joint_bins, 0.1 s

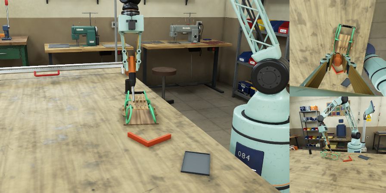R joints 72 23 108 13 57 44, 286 -576 252, 13 20 -97, -83 56 0, 33. Torso joints 9. Base. Camera 1208 527 547, -64 -70 -30, -74 67 1

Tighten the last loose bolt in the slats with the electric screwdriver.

127 127 130 128 126 128 0 128 128 128 128
